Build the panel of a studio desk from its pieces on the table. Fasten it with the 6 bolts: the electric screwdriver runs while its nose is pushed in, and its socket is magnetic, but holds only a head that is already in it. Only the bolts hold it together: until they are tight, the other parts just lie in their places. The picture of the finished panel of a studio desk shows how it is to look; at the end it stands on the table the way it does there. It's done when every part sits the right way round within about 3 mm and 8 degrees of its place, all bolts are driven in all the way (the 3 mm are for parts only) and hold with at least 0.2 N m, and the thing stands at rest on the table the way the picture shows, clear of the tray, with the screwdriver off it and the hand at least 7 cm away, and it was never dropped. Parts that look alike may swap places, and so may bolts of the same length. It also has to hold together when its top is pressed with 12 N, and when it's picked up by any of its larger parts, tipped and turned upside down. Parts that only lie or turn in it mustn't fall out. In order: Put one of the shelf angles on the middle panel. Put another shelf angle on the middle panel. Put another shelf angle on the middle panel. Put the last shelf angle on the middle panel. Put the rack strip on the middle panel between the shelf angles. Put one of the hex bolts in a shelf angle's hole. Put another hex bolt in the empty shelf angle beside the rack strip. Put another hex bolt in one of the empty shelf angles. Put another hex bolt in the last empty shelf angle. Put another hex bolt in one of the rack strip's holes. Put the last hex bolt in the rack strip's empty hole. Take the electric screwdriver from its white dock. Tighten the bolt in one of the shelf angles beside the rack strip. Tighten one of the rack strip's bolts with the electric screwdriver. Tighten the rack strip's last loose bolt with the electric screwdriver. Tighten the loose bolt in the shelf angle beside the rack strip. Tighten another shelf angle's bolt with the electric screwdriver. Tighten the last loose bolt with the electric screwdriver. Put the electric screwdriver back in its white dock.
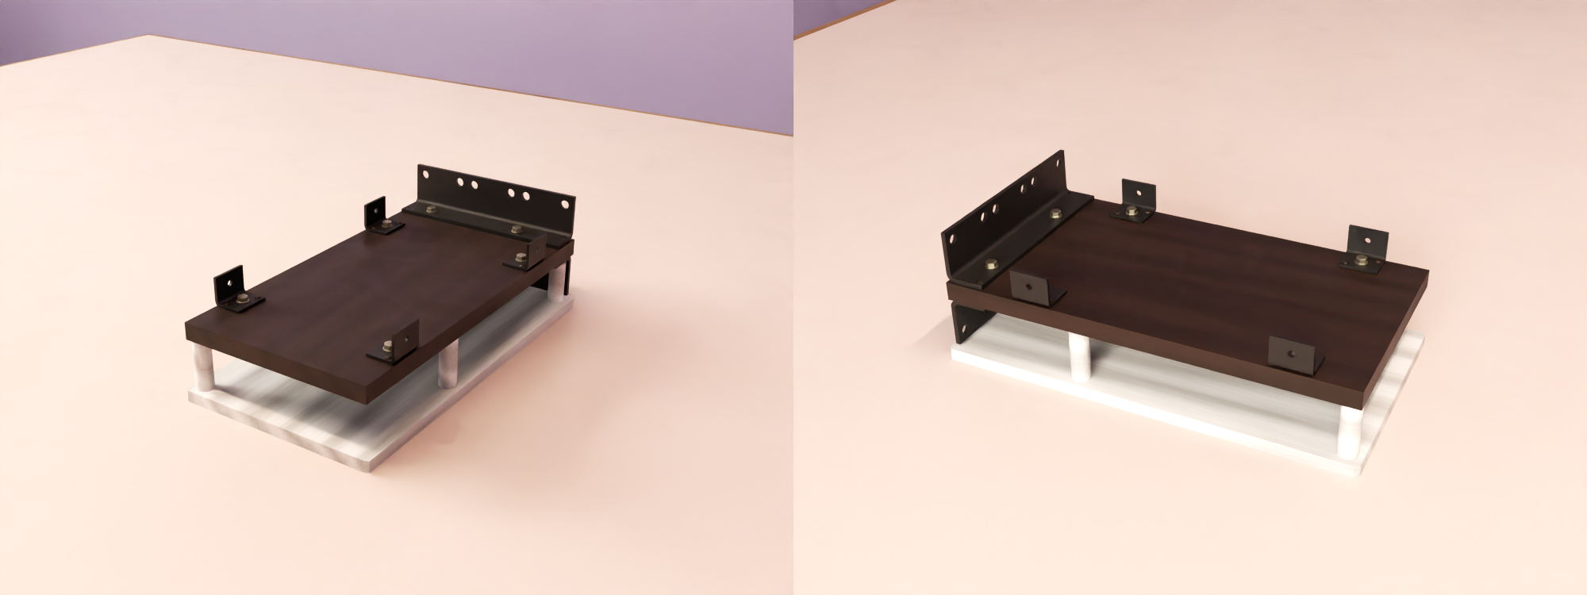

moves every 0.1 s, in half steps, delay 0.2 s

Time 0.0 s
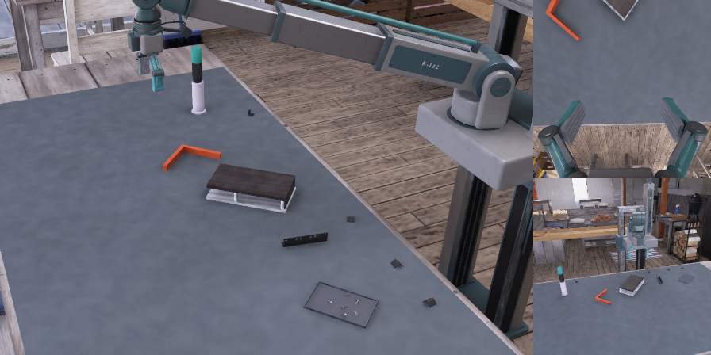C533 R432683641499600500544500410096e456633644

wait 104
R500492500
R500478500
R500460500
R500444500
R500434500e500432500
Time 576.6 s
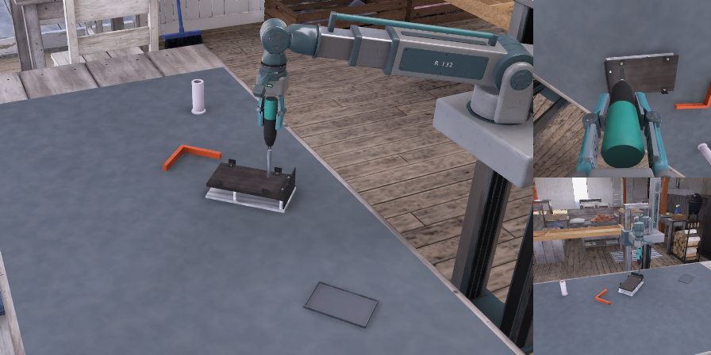C533 R506711646498600497405499532034e531658650

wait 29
R500500500
R500506498
R500514496
R498524492500500498500
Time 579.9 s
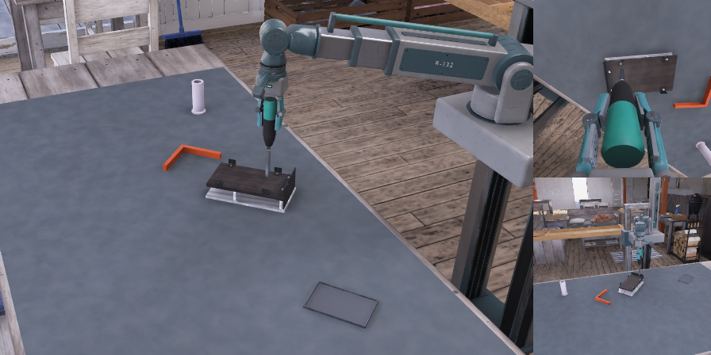C533 R505711646497600498405498532034e531658649

R498530490
R498534492
R500532494
R500526498
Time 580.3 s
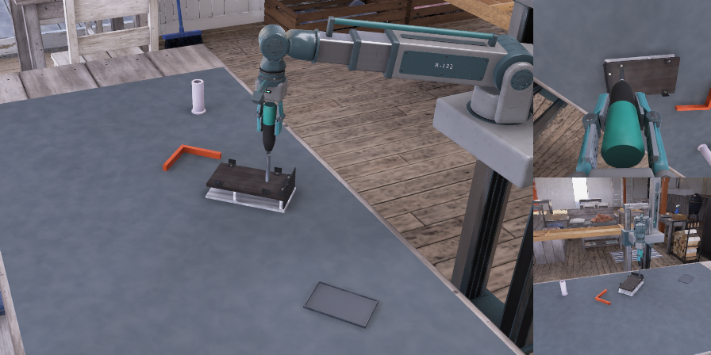C533 R505715645498600498405499532034e530661648

R500516498
R500510498
R502508498
hold
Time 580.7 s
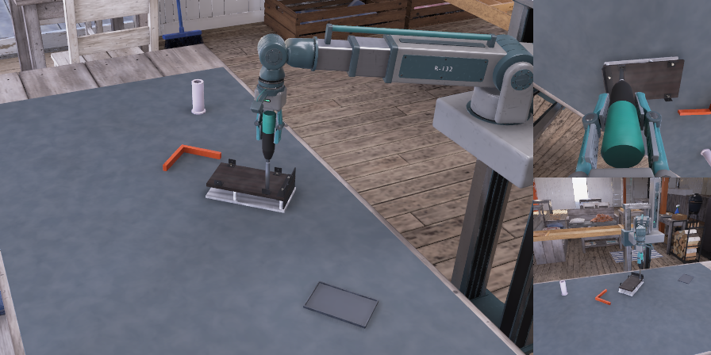C533 R505720644498600498405499532034e530665647

hold
R502502498
R504502498
R506502500
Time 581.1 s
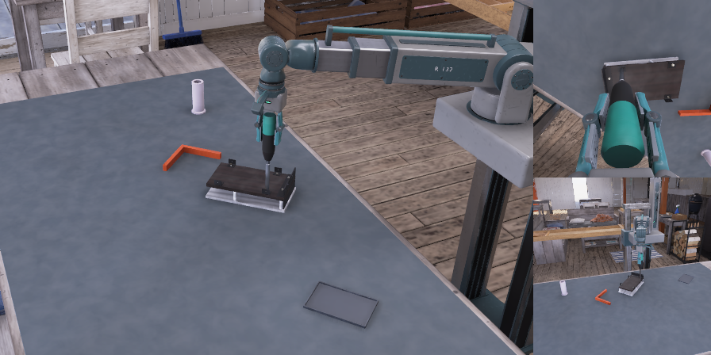C533 R505721644498600498405499532034e531666647

R506502502
R502502504
R496504504
R496506502
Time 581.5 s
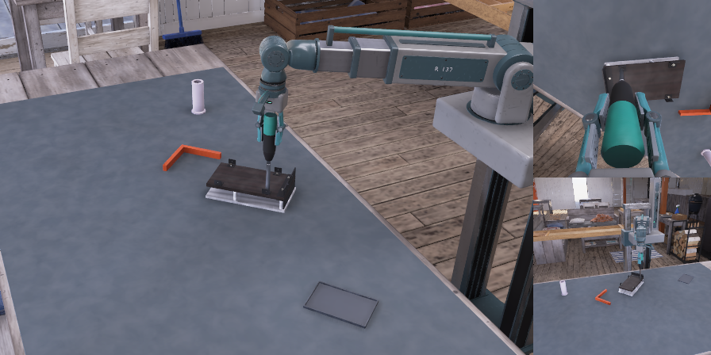C533 R506721644498600498405498532034e531666647

R496510500
R498514498
R500516500
R500516500
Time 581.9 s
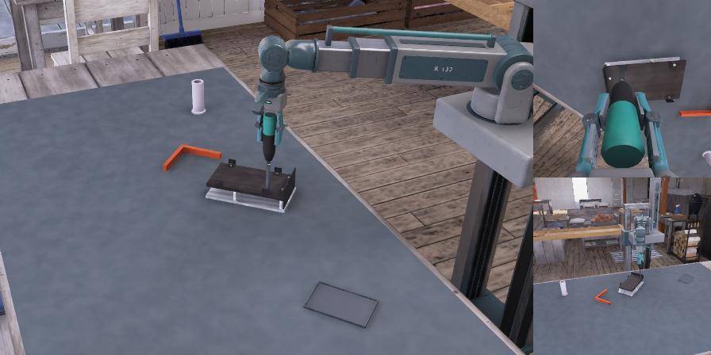C533 R505721644498600497405499532034e531666647

R502516500
hold
hold
hold
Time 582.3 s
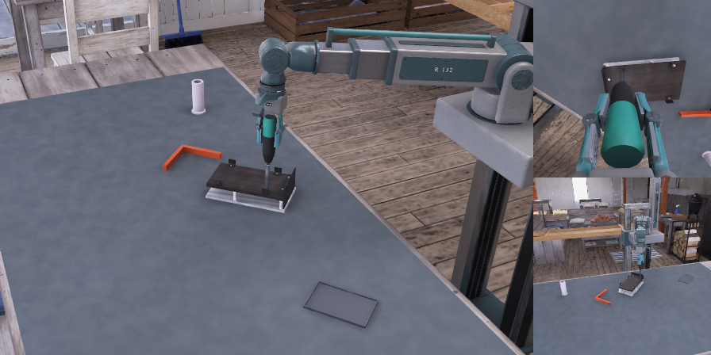C533 R505723644497600497405498532034e531667647

hold
hold
hold
hold
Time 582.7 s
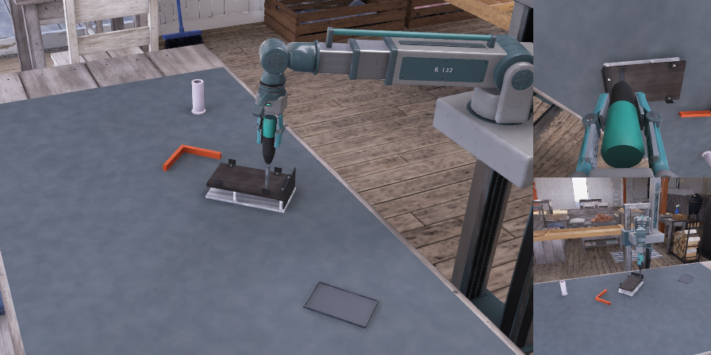C533 R505723644497600497405498532034e531667647

R500510502
hold
hold
hold
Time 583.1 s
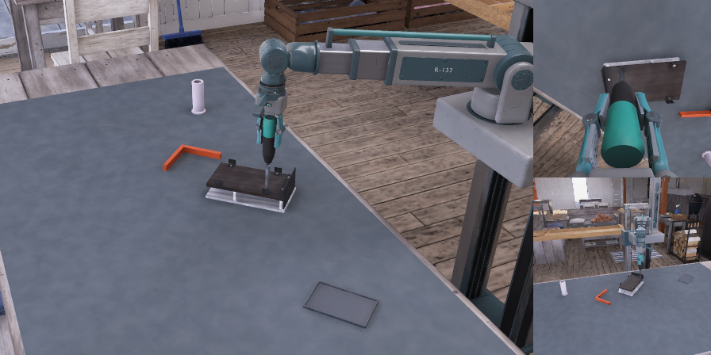C533 R505723644497600497405498532034e531667647

hold
hold
R502510502
hold
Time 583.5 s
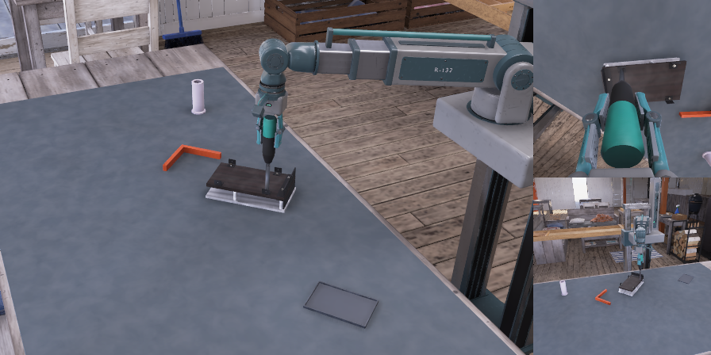C533 R505723644497600497405498532034e531668647

hold
R500510500
hold
hold
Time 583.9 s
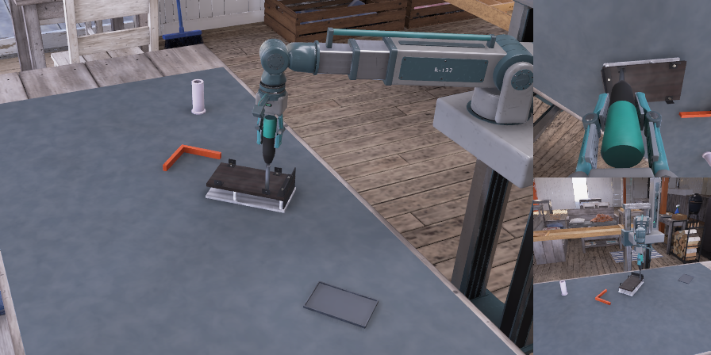C533 R505723644497600497405498532034e531668647

hold
hold
hold
hold
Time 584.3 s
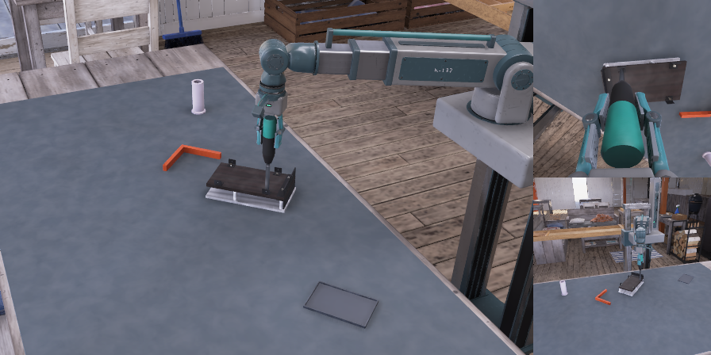C533 R505723644497600497405498532034e531668647

hold
hold
hold
R500508500
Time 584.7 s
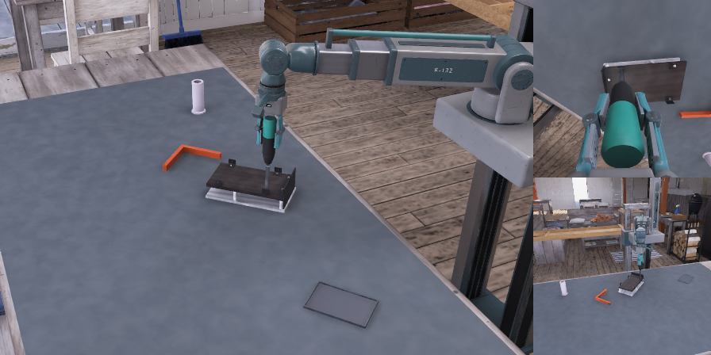C533 R505723644497600497405498532034e531668647

R500510500500502498500
hold
hold
hold
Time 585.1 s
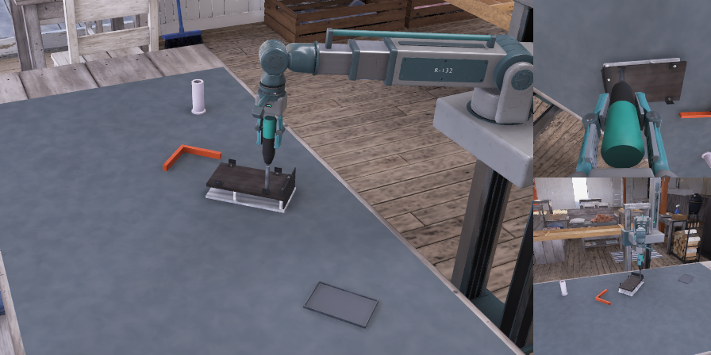C533 R505724644497600497405498532034e531668647

R502510500
hold
hold
hold
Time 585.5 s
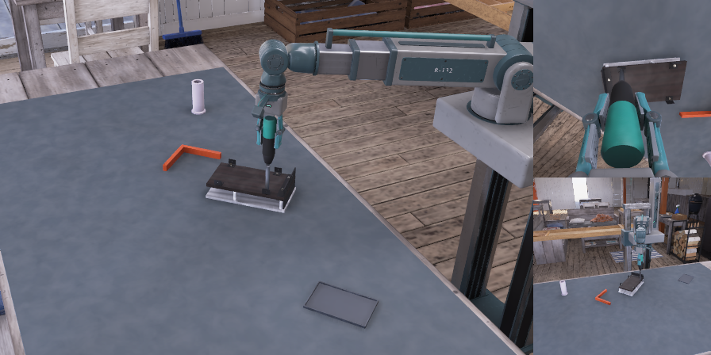C533 R505724644497600497405498533034e531668647

hold
hold
hold
hold
hold
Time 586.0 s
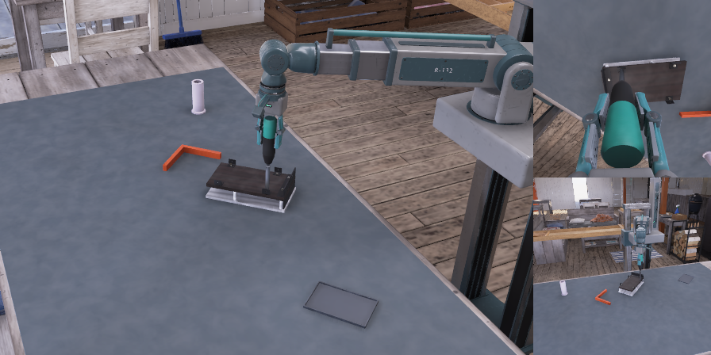C533 R505724644497600497405498533034e531668647

R500508504498500498500
R500504508494500498500
R500502518488500498500
R501502528480500499500
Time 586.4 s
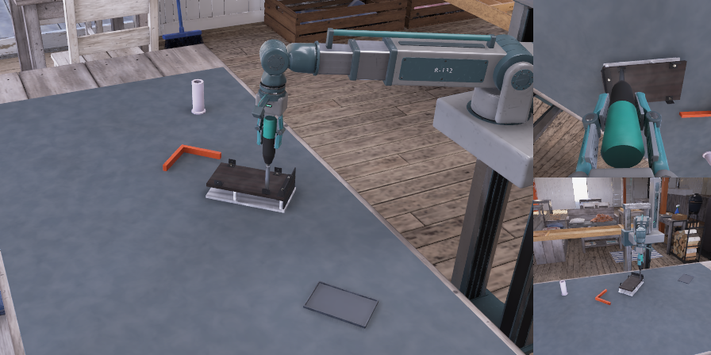C533 R505724644497600497405498533034e531668647

R501506538472500499500
R501510546466500499500
R501512550464500499500
R501516554462500501500
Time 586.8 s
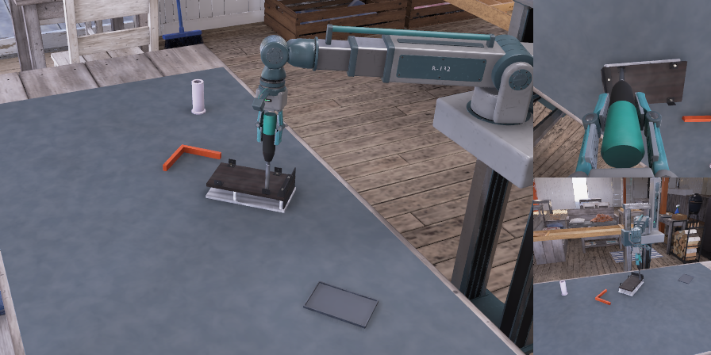C533 R505723648497599486405502532034e531668656

R503518552462500501500
R503520548466500501500
R501518538472500499500
R501516528480500499500
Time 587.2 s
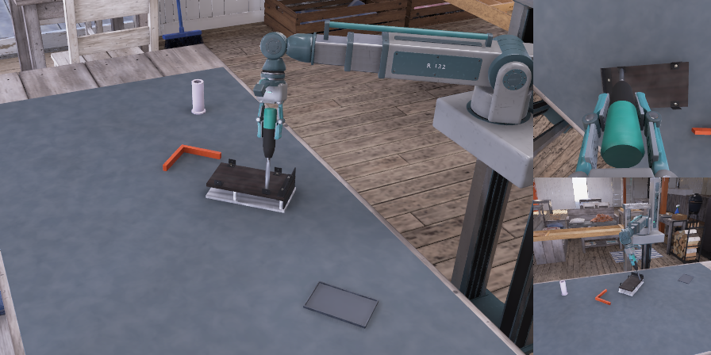C533 R506725658496593463405509531034e532672675

R500510518488500498500
R500502510
R498488504
R496472500
